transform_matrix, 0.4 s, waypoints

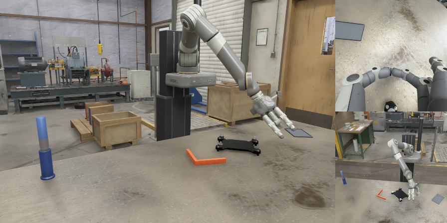R 651 115 89, 44 43 -79, 78 -62 10, 1, tips 0 -14 158, 30 105 171, 0 11 160, -30 110 169. Base. Camera 1328 -952 426, -82 52 -22, 53 85 0
matrix: 0.453 0.776 0.440 0.651 0.655 -0.624 0.426 0.115 0.605 0.095 -0.791 0.089; gripper: 0.001; thumb: 0.000 -0.014 0.158; index: 0.030 0.105 0.171; middle: 0.000 0.011 0.160; ring: -0.030 0.110 0.169
base: 0.000 0.000 0.000

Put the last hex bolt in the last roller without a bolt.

matrix: 0.211 0.900 0.381 0.662 0.593 -0.428 0.682 0.045 0.777 0.082 -0.624 0.087; gripper: 0.000; thumb: 0.000 -0.011 0.156; middle: 0.000 0.007 0.158; ring: -0.030 0.114 0.165
